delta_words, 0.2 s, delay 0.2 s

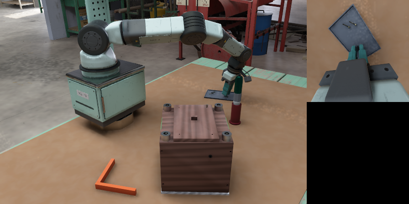R 337 605 1289, -18 97 19, 73 0 69, 11. Camera 634, -2 45 89, 100 4 0

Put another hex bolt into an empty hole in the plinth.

R right 1 down 11 near 1
